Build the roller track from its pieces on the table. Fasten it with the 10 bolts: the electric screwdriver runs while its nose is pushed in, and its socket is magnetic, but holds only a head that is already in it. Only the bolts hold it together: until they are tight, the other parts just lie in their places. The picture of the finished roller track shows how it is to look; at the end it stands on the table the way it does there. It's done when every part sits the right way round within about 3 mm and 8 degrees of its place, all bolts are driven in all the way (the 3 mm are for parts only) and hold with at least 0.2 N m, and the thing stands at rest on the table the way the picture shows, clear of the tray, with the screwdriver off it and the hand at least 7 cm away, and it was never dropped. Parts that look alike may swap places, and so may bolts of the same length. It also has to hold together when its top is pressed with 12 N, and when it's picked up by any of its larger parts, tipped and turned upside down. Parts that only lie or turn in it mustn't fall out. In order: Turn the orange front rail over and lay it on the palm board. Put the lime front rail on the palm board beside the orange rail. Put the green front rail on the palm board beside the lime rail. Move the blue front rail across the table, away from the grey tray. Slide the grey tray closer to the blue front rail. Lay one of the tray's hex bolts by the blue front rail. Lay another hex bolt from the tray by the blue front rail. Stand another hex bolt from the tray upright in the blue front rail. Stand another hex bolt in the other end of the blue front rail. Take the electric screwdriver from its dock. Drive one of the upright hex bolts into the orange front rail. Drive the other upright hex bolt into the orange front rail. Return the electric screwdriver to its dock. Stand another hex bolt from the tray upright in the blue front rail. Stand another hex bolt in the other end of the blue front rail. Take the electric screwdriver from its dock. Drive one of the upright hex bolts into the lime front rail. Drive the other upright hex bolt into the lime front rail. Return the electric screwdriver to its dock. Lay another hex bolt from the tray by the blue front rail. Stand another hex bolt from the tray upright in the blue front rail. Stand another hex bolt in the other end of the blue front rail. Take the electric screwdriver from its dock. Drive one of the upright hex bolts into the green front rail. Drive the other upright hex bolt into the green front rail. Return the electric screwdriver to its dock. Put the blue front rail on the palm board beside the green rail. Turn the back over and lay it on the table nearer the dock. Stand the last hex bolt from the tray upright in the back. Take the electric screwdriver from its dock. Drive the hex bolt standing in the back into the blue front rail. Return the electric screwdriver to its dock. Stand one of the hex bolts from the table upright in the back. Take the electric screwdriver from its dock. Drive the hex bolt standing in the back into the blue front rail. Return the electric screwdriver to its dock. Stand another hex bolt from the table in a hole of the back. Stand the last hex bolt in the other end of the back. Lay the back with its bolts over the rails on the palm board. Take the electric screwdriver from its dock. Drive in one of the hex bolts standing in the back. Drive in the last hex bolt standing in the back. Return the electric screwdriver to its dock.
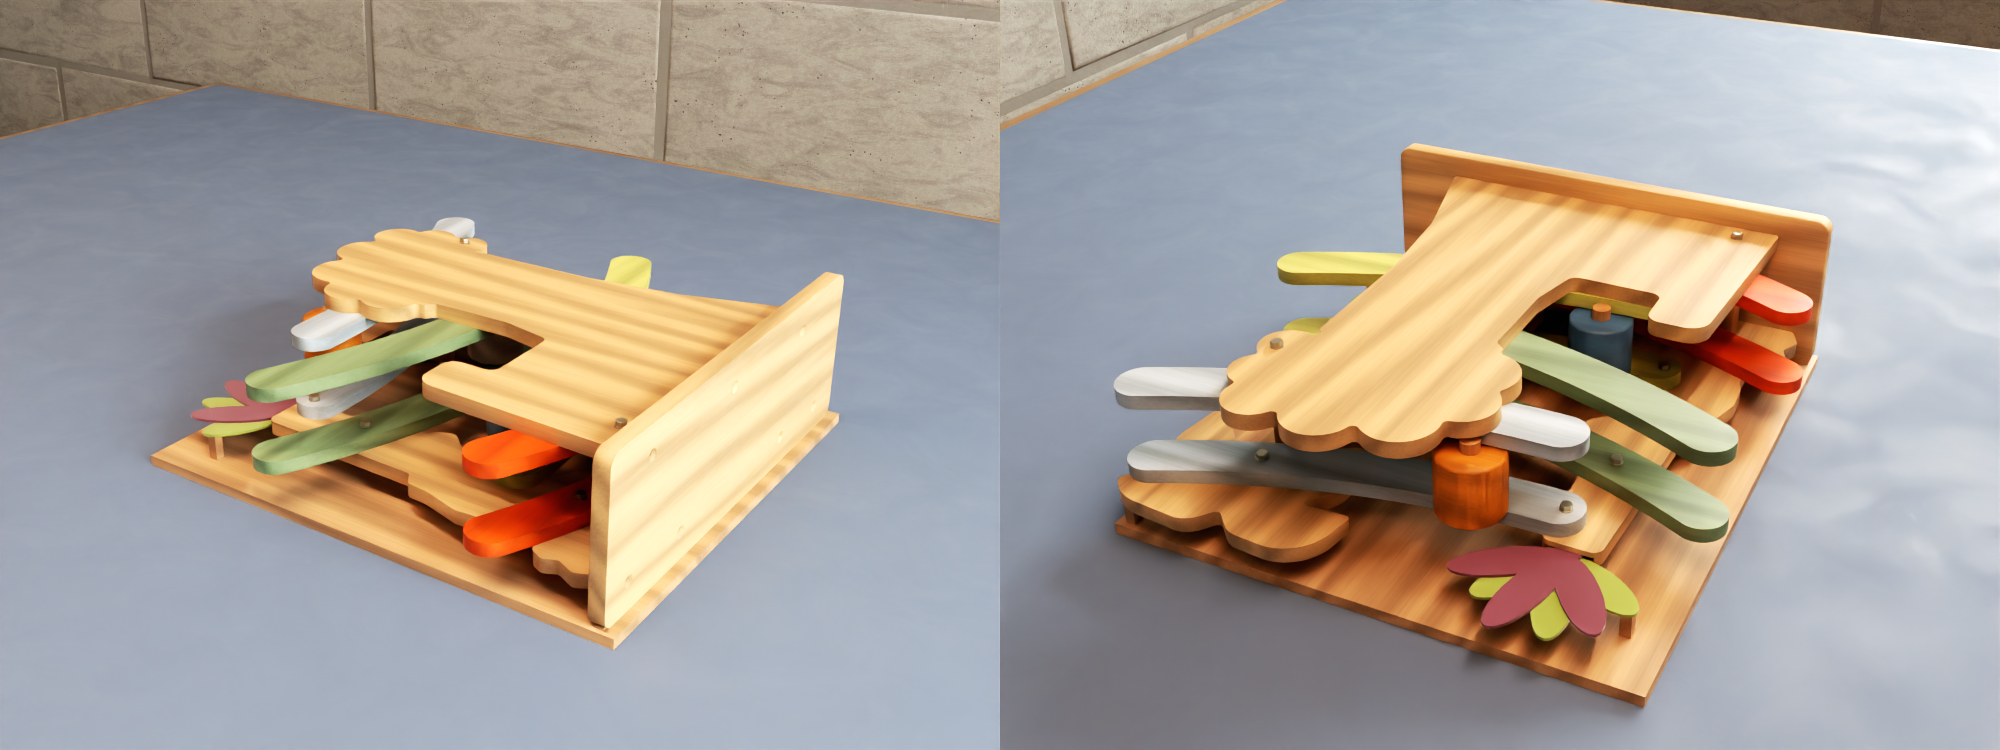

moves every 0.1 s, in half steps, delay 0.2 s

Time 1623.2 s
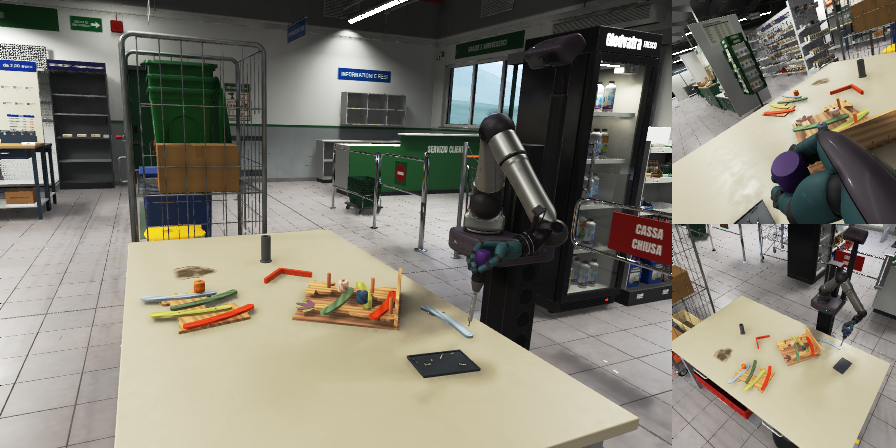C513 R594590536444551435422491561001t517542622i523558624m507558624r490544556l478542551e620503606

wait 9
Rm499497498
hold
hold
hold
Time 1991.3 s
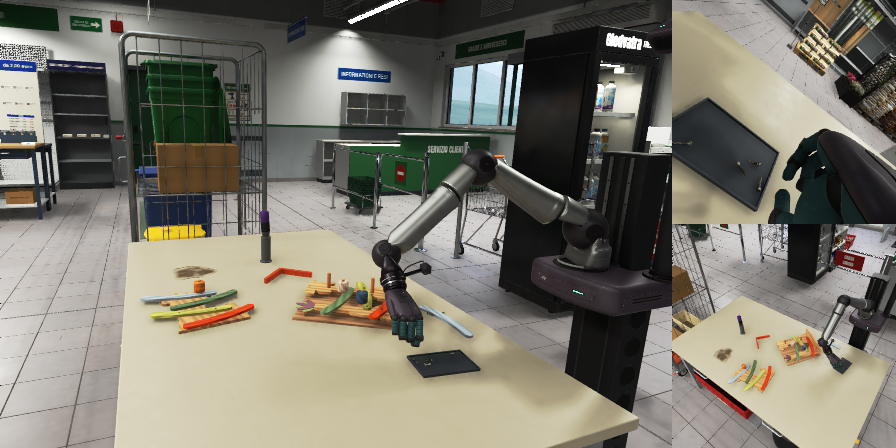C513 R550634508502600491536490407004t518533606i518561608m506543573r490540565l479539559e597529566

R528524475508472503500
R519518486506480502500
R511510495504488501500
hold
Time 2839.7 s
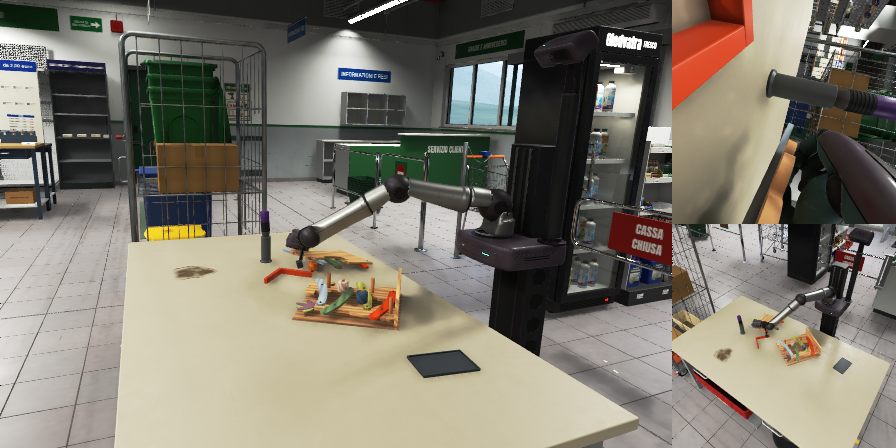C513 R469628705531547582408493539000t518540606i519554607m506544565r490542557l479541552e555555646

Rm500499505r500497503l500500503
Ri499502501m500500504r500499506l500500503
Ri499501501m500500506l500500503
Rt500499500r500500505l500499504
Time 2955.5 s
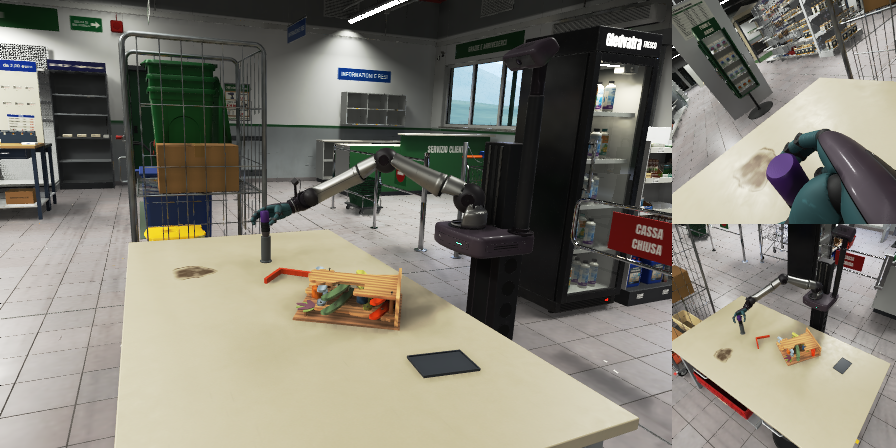C513 R430600702460545420412505546071t515504624i524589625m506590625r490540566l479539560e551537712

Rt500512500i500487500m500488500
Rt500511500i500494500m500489500
Rt500503500i500496500
Rt500503500
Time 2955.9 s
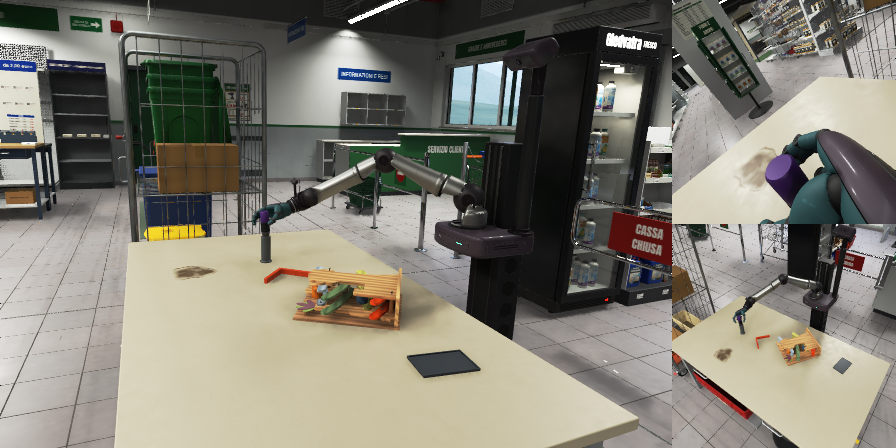C513 R430600702460545420412505546052t515513625i524579625m506580625r490540566l479539560e551537712

Rm500499500
Rt500507499i499496500m500496499r500500498l500500498
Rt500501500i500500501m500501500r500500501l501500500
Rt500504500i500496500m500496500r500500501
Rt500503500i500495500m500496500r500500501l500500501
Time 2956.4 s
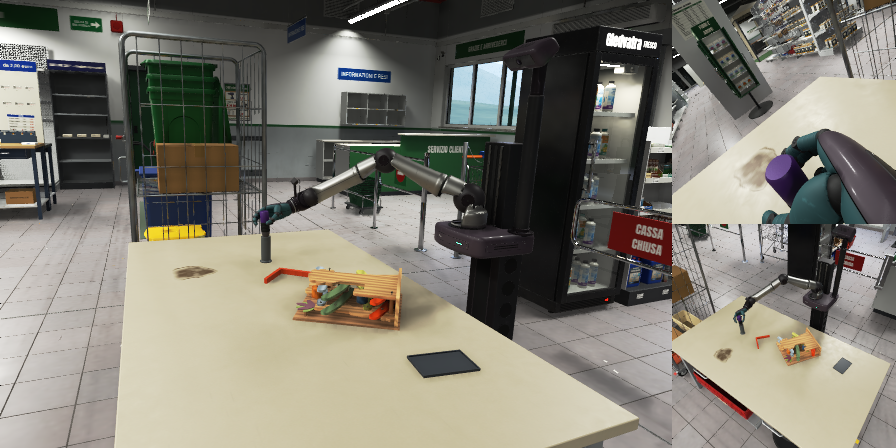C513 R430600702461545420412505546041t515519624i524575625m506575625r490540565l479539559e551537712

Rt500504500m500496500
Rt500501500i500499500m500500501
Rt500505499i500498500m500498500r500500499l500500499
Rt501510498i500496499m500495499r500500497l500500497
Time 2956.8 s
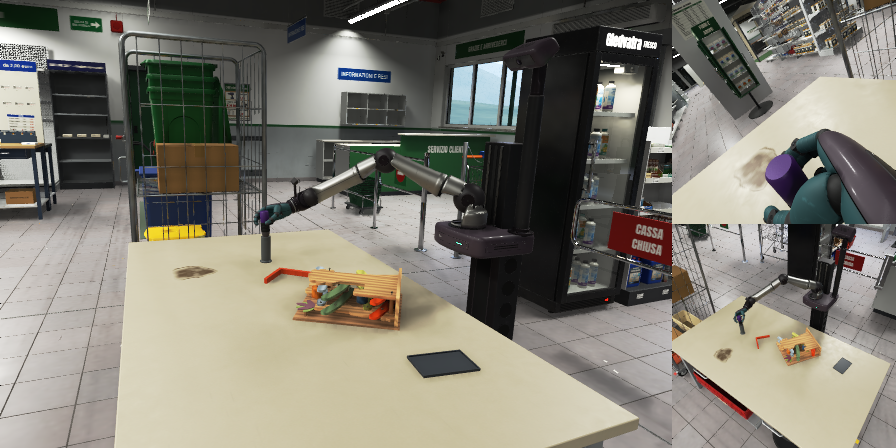C513 R430600702460545420412505546034t515522624i524571625m506572625r490540566l479539560e551537712

Rt501513498i499494499m500493498l501500497
Rt501510498i499494499r500500497
Rt500503500i500497500r500500497l501501498
Rt500504499i500496500m500497500r500500497l500500498
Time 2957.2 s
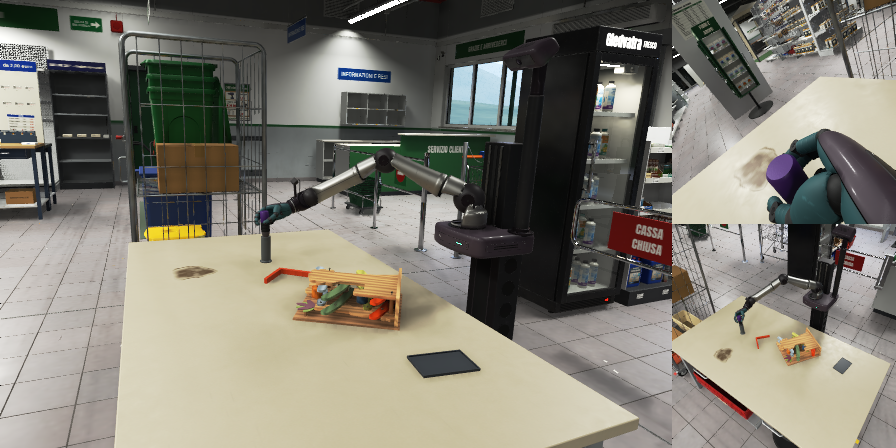C513 R430600702461545420412505546017t516534622i523565624m506566624r490540563l479539557e551537712

Rt500504499m500496500r500500497l500500498
Rt500505499i500496500m500496500r500500497l500500498
Rt500504499i500497499m500497499l500501498
Rt500505499i500497499m500497499r500501498l500501498
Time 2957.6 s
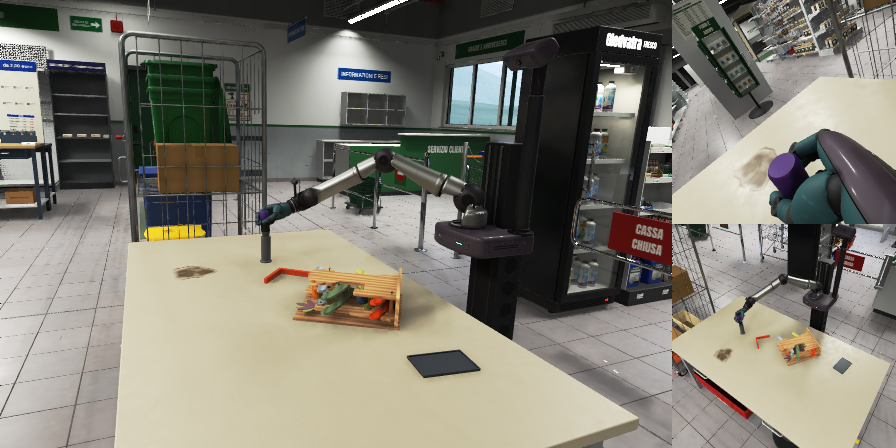C513 R430600702461545420411505546010t516537622i523561624m506562624r490540559l479539554e551537712

Rr500501498l500501498
hold
Ri500499500m500498500r499501499l500501499
Rt500505499
Rr500501499
Ri500498500m500498500r500502499
Rt500506499
Ri500497500m499497500
Rm499497499
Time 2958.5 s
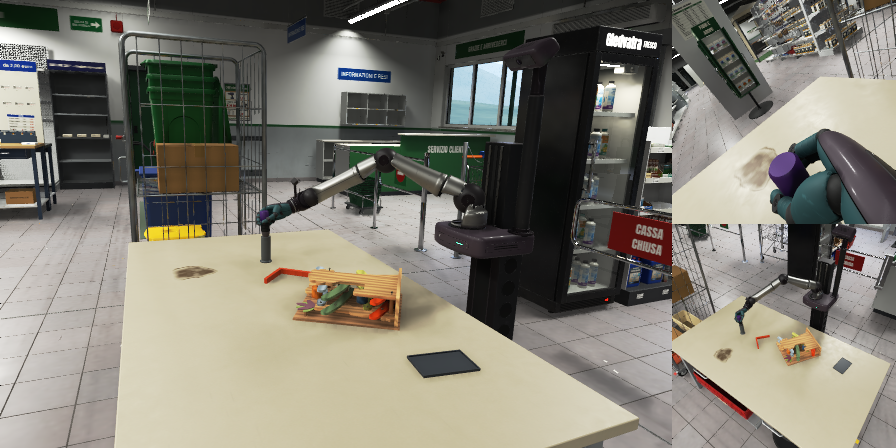C513 R430600702460545420412505546006t516538623i523558624m506558624r490543556l478542551e551537712

Rt501507498i499496499
Rt501508498m500497499
hold
R503490499
R501480498
R501458498t501508497
R503436499t501508497i500496499
R504420501m500497499
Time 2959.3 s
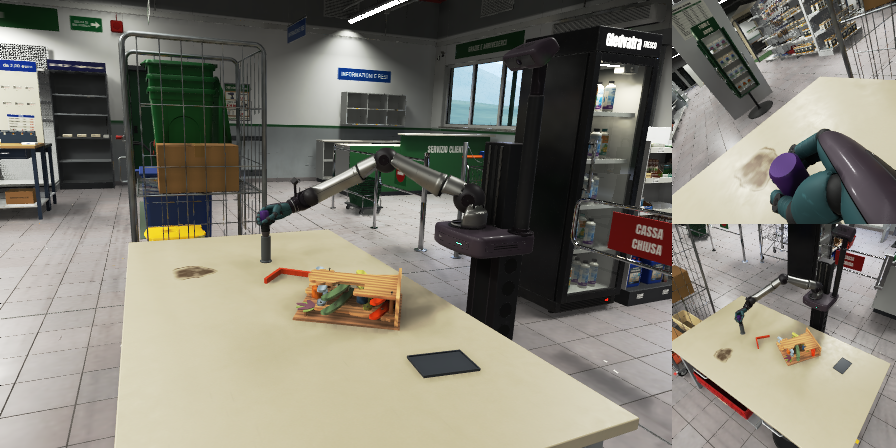C513 R429599702460545420412505547004t515538623i523558624m506558624r490543556l478542551e551536711

R504416501t502507498
R504414498
R505414496
R505416496e512466474
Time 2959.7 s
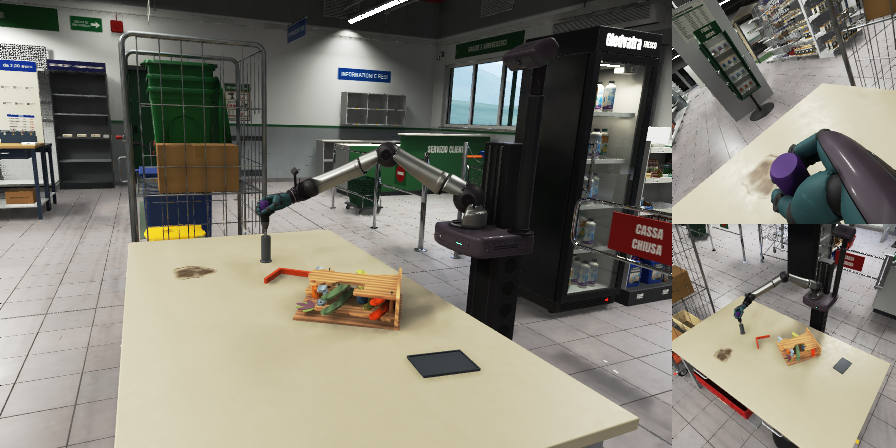C513 R430587702460544420412505546003t515539622i523558624m506558624r490543556l478542551e554529709

R504422498
R504436498i499496499
R503454499
R503472499
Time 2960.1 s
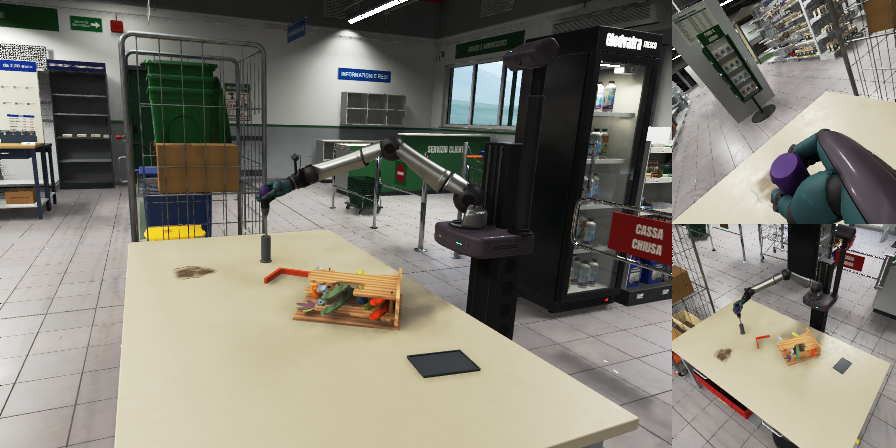C513 R430573702460544420412505546003t515539622i523557624m506558624r490543556l478542551e556523706

Rm500497498
hold
hold
hold
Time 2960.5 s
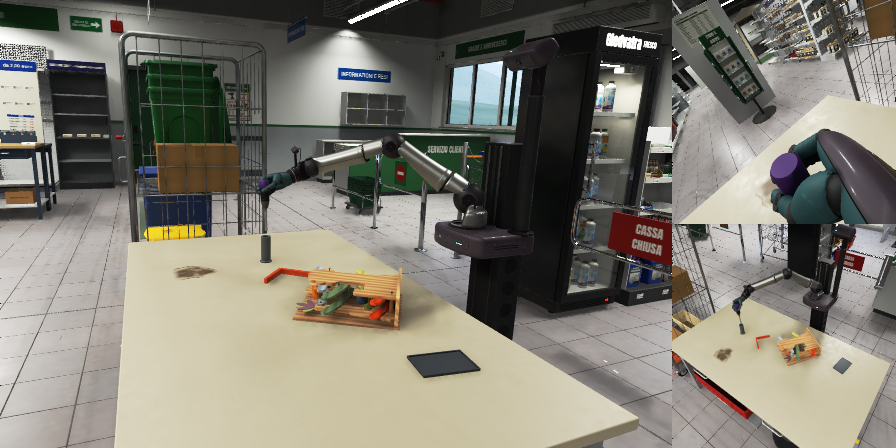C513 R430569702461544420411505546003t515539622i523557624m506557624r490543556l478542551e556522705

Rt503507498
hold
hold
Rt502507498
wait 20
Rt501506498m500497499
hold
hold
Rt501507498
hold
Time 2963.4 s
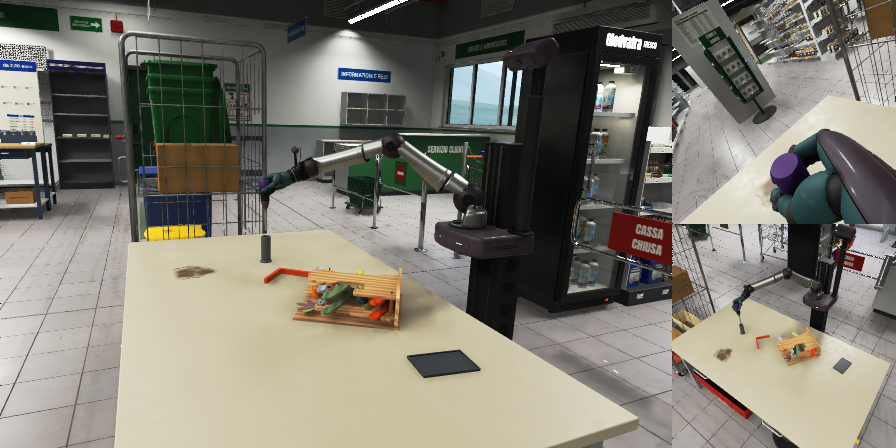C513 R430569702461544420411505546003t516539622i523557624m507557624r490543556l478542551e556522705

Ri500496499
Rt502507498
Ri499495499
Rm499497499
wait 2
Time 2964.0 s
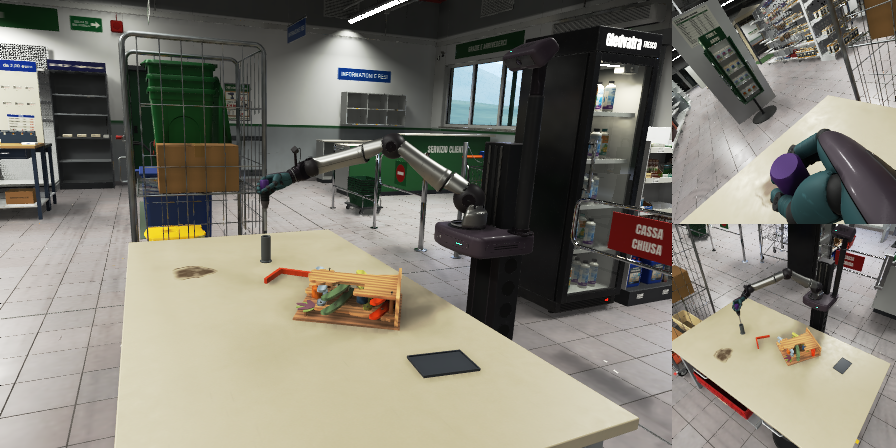C513 R430569702461544420411505546003t516539622i523557624m507557624r490543556l478542551e556522705

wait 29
Rt501507498
hold
hold
hold
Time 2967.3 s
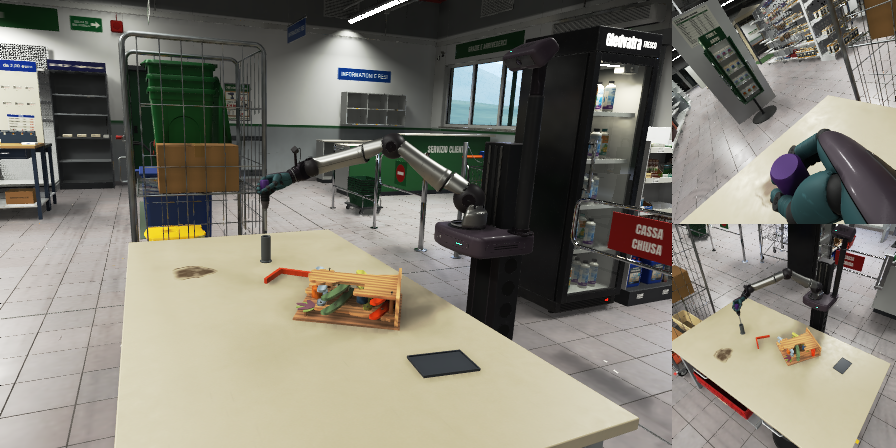C513 R430569702461544420411505546003t516539622i523557624m506557624r490543556l478542551e556522705

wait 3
Rt502507498
hold
Ri500495498
hold
R504494498
R509490494i499497499
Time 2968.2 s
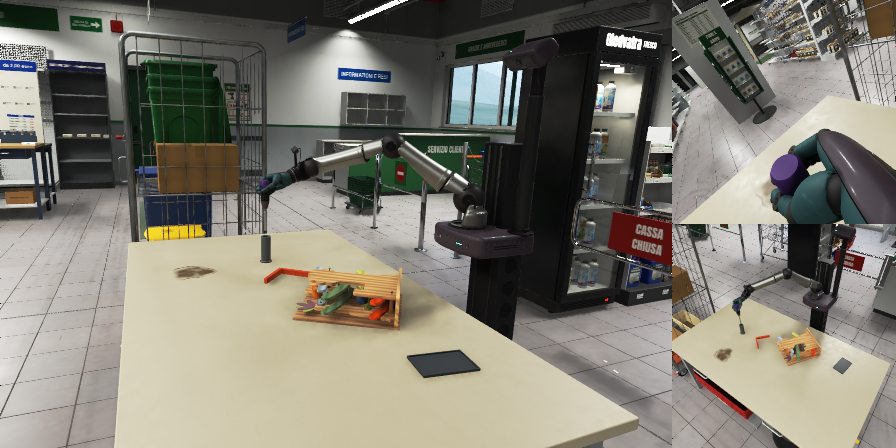C513 R430569702461544420411505546002t516539623i523556624m506557624r490543556l478542551e556522705

R513486484502496501500
R525480466504490501500
R533478445506484502500
R547482425508476503500
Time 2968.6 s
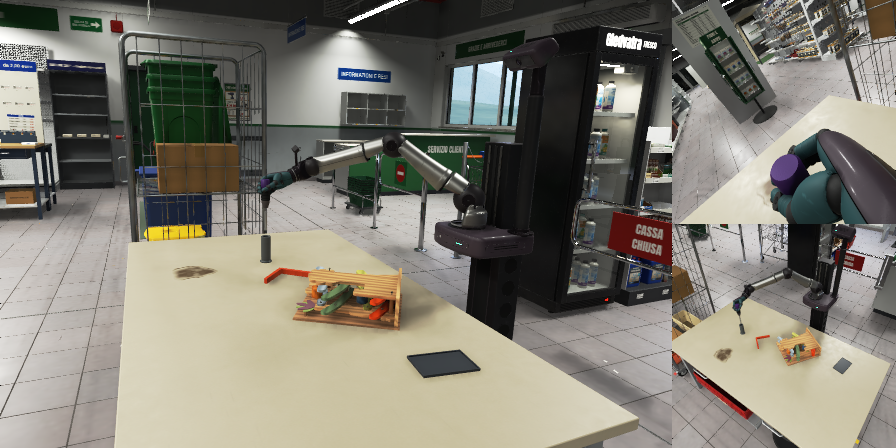C513 R431568700461544419411505545001t516540622i523555624m506557624r490543556l478542551e557521705

R554490414508472503500
R560498405509468501500
R563502400507466500500
R567504398507466500500
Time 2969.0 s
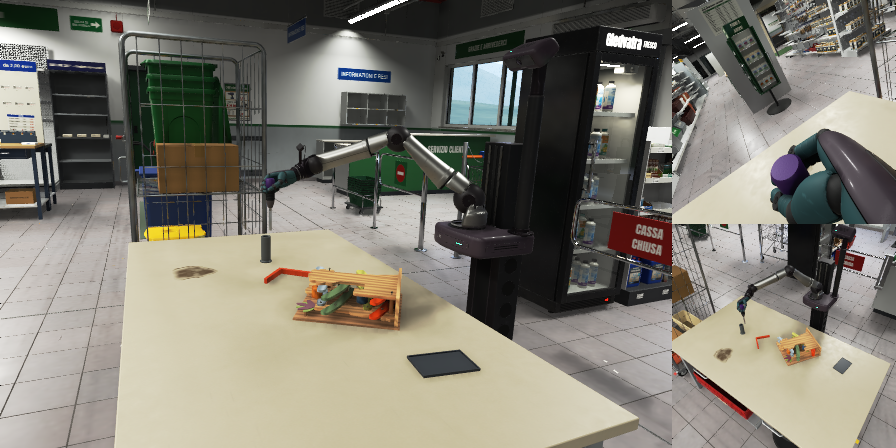C513 R440566686474548416405502531001t516540622i523555624m506557624r490543556l478542551e561514702

R571506399506466499500t501507498
R575504401504468501500e519470474
R576502402503468499500
R578500403503468499500
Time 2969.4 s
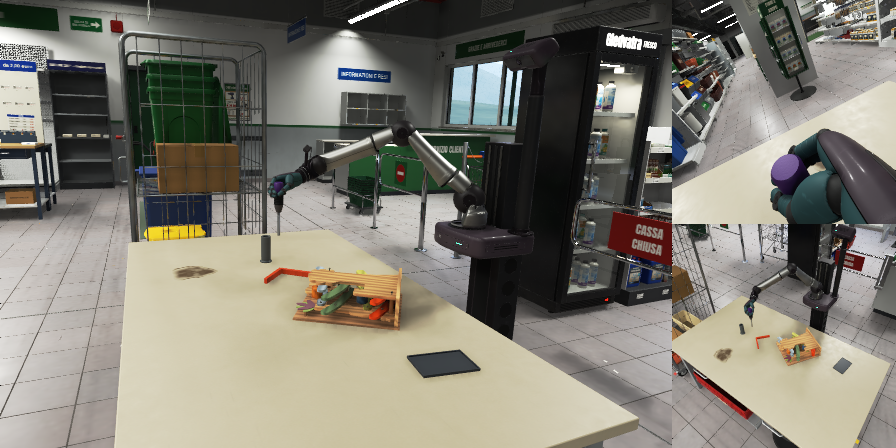C513 R452568668491551414401501512001t516540623i523555624m506557624r490543556l478542551e565509699

R578496403503468499500
R580492404501468498500
R581488402501466498500
R581488405501466498500
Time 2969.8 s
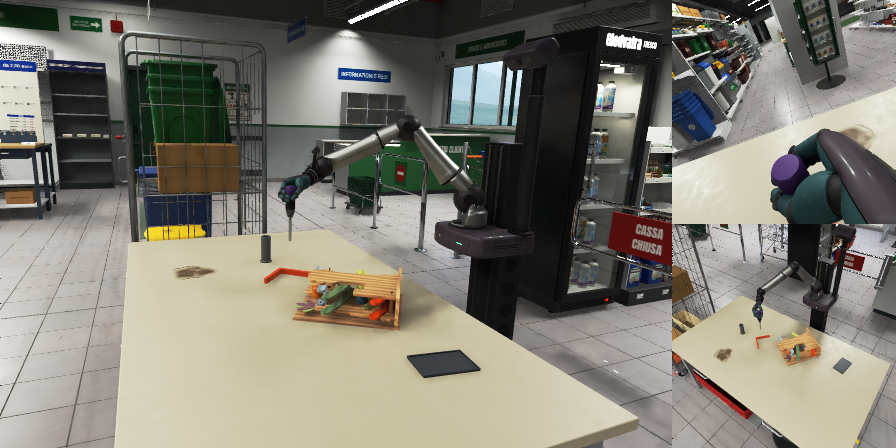C513 R465568651507552415400502493001t516540623i523555624m506557624r490543556l478542551e569504695

R583490404499466497500
R585490403498466499500
R586492406497464498500
R587494408496462499500
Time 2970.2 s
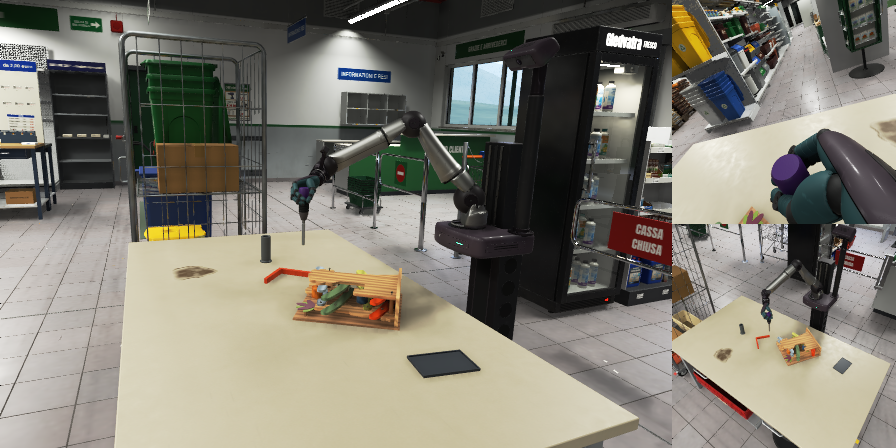C513 R480566634524551418404503474001t516540623i523555624m506557624r490543556l478542551e572501691

R581498417494462498500
R572506423494464498500m500497499
R560516434494466498500e480516480
R546526449496472499500
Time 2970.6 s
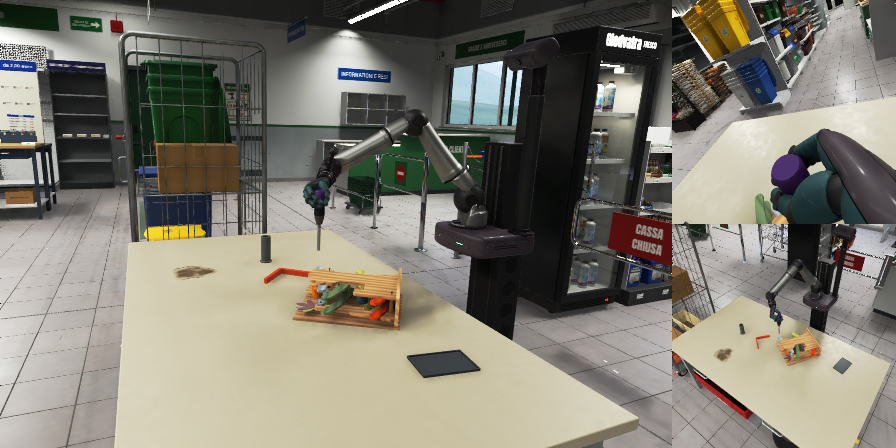C513 R494566619542548423412502453001t516540623i523555624m506557624r490543556l478542551e572501688

R532532466494478501500
R519530482
R511524490497492501500
R505516496
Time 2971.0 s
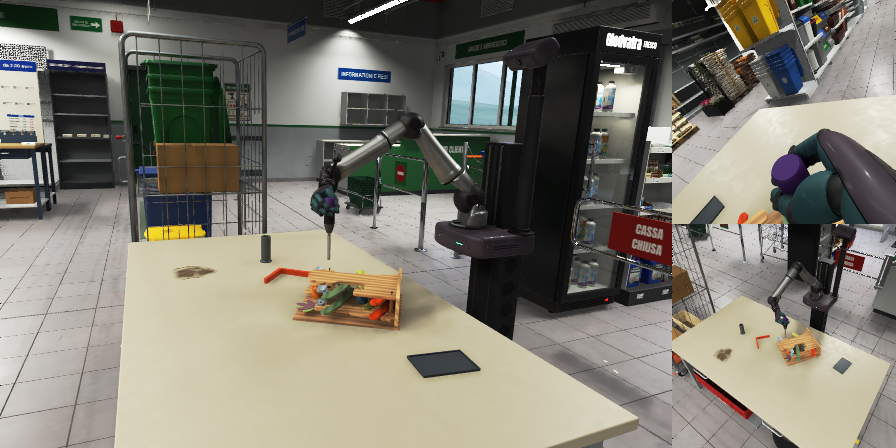C513 R501571612553546429419501441001t516540623i523555624m506557624r490543556l478542551e568504686

R503510499
R501506503
hold
hold
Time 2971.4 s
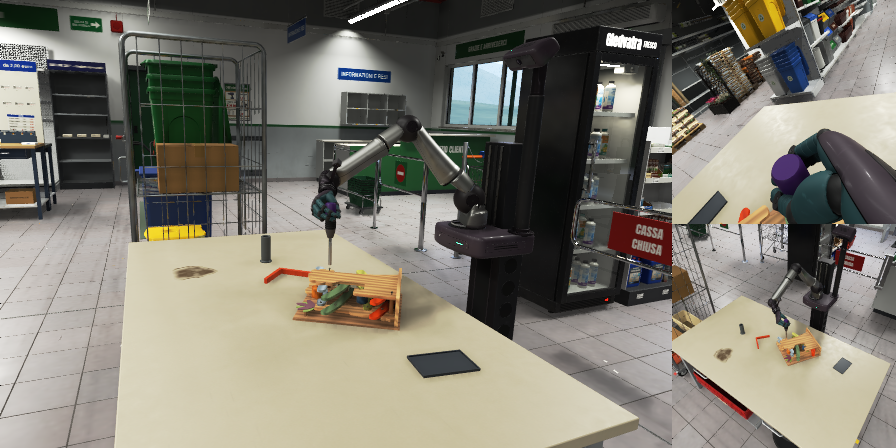C513 R501574611554546429420500439001t516540623i523555624m506557624r490543556l478542551e566506686

hold
hold
R502496501
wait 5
Rt500507498
hold
Rm500497498
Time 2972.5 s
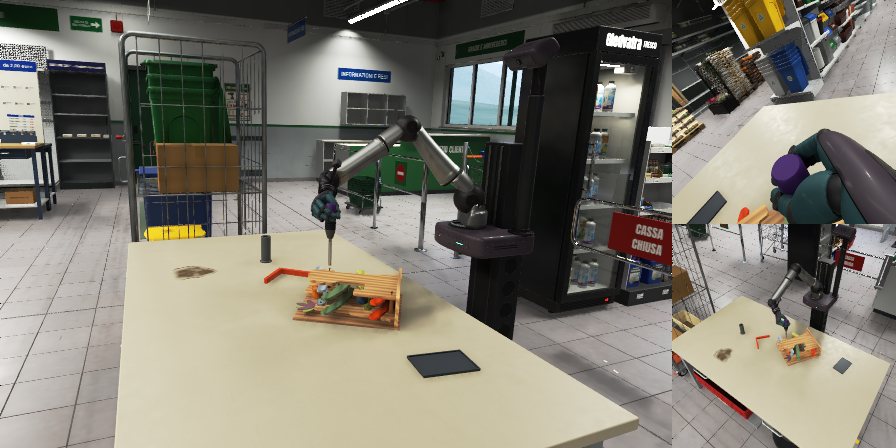C513 R501574611554546429420501440001t516540623i523555624m506557624r490543556l478542551e566506686

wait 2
R502498504502500501500t501508498
R504502512505500503500
R503506517508500503500
R503510514
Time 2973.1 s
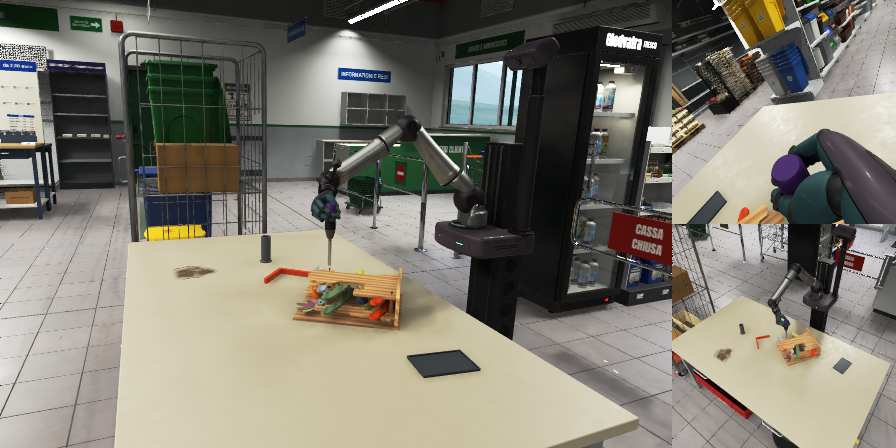C513 R501574611554546430420501440001t515540623i523555624m506556624r490543556l478542551e567505686

R503510507
R502508504
R502504501
hold
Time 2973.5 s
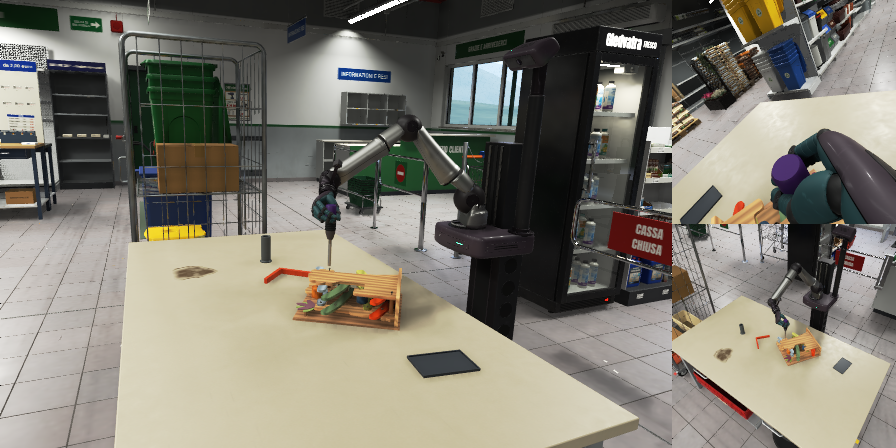C513 R502576613553549431420502440001t516540623i523555624m506557624r490543556l478542551e567505686

hold
R502498501t501507497
Ri500498500
hold
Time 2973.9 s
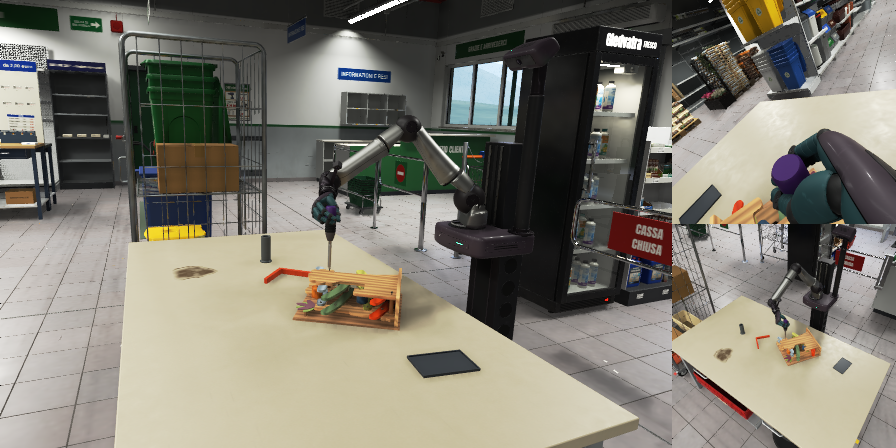C513 R502577613554549431420502440000t516541623i523555624m506557624r490543556l478542551e566506686

hold
Rt501506498i499496499
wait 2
R501498503502500501500
R502500504
hold
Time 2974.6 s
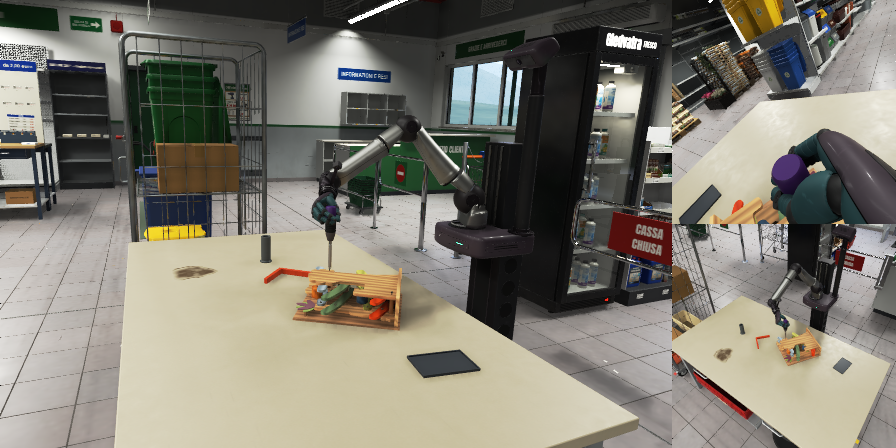C513 R502577613554549431420502440000t516541622i523556625m506556624r490543556l478542551e566506686

R503500502
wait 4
R502498501t501509497i500494498m500495498
R502502501t502517493i499490496m499492496
R502504501t502518493m499492496
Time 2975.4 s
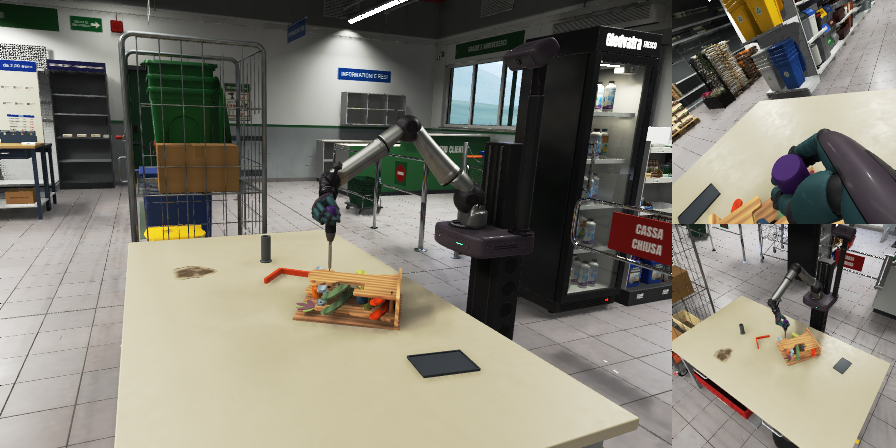C513 R502577614553549431420502440000t516541622i523556625m506556624r490543556l478542551e566506686

R502506501t502518492m499492496
R502508501t502517493
hold
hold
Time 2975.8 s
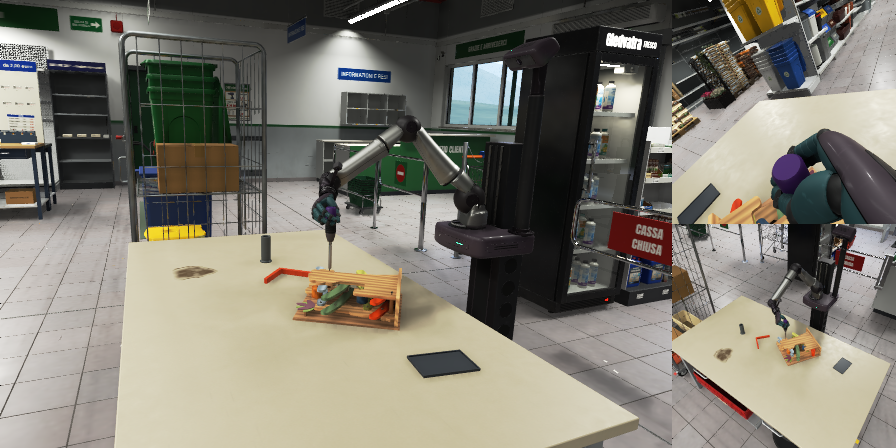C513 R502578614553549431420502440000t516542622i523554623m506555623r490543556l478542551e566506686

hold
R502506501t501517493
hold
hold
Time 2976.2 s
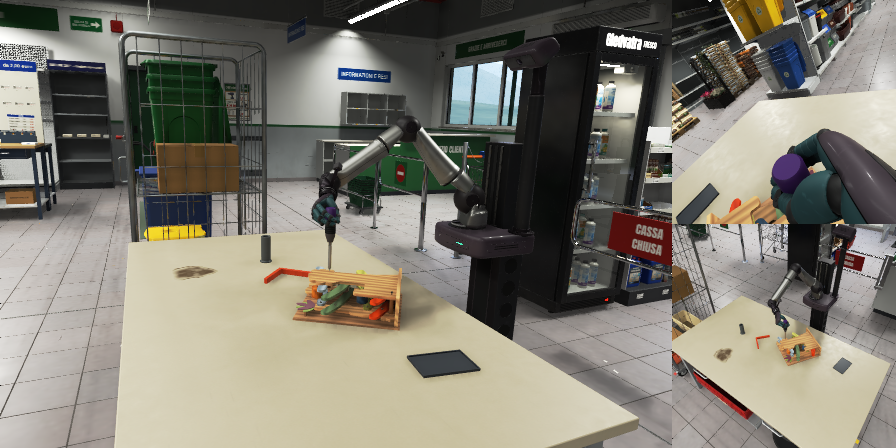C513 R502579614553550431420502440000t517542622i523554623m506555623r490544556l478542551e566506686

R503504502
hold
R503506502
hold
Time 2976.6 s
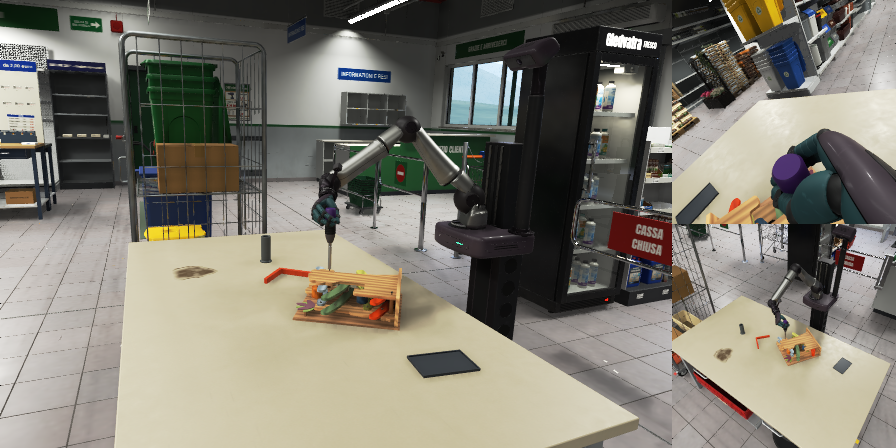C513 R501579614553550431420502440000t517542622i523554623m506555623r490544556l478542551e566506686

hold
hold
hold
R503506499
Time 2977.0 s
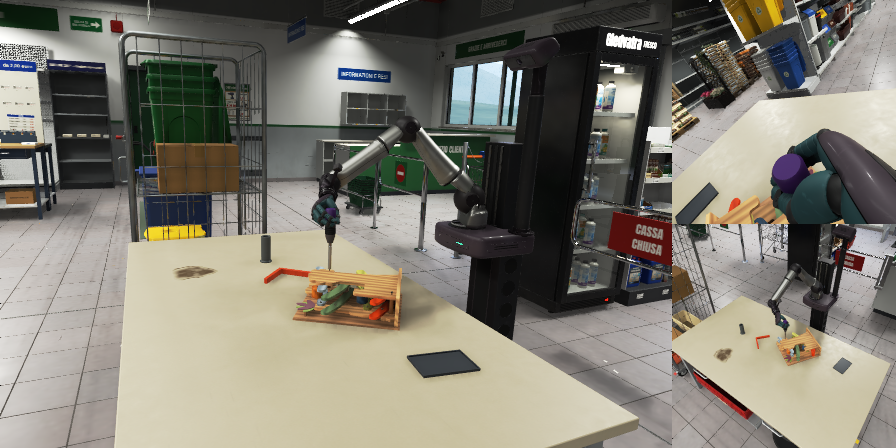C513 R502579614553550431420501440000t517542622i523554623m506555623r490544556l478542551e566506686

hold
hold
hold
R503506502
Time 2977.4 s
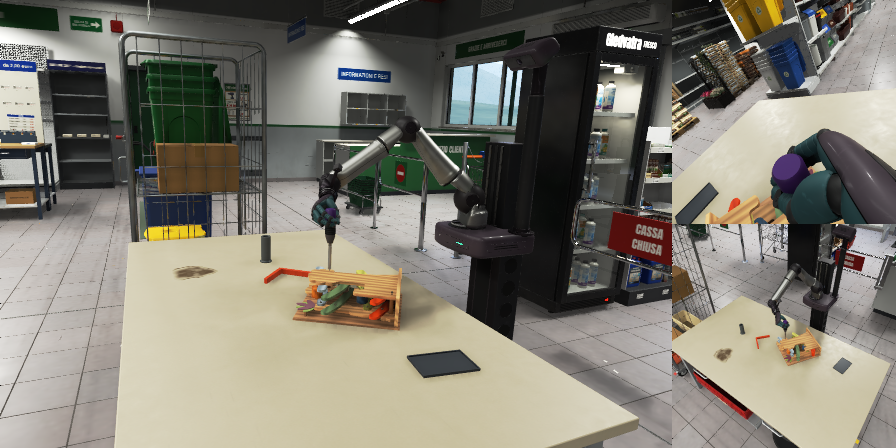C513 R501579613553550431420501440000t517542622i523554623m506555623r490544556l478542551e565506686

Rt500517493
hold
hold
hold
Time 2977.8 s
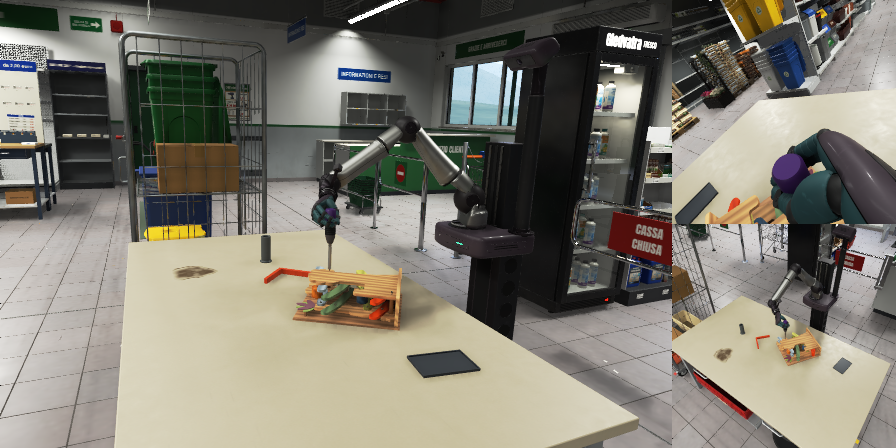C513 R502579614553550431420501440000t516542622i523554623m506555623r490544556l478542551e565507686

R502506501
hold
hold
R504506501
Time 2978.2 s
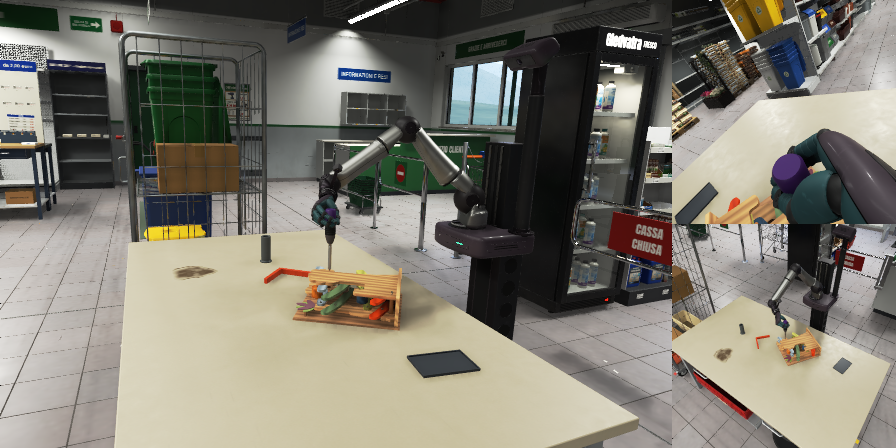C513 R501580614553550431420501440000t516542622i523554623m506555623r490544556l478542551e565507686

hold
hold
hold
R502506501
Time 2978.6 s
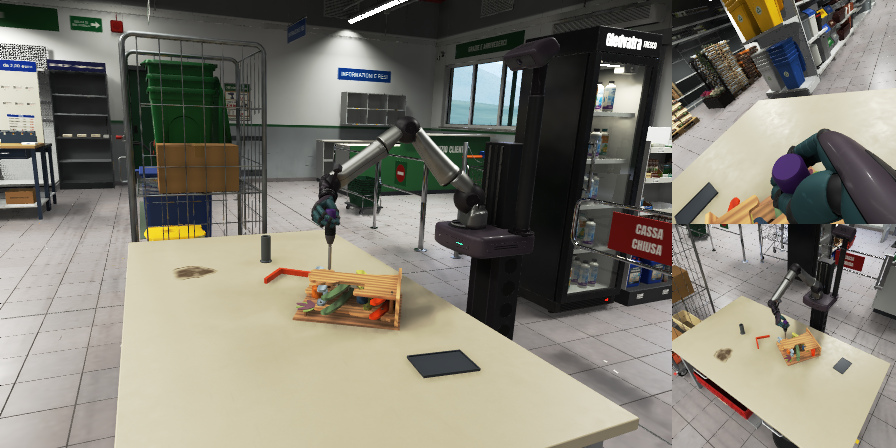C513 R502580614553550431420502440000t516542622i523554623m506555623r490544556l478542551e565507686

hold
hold
hold
R503506502
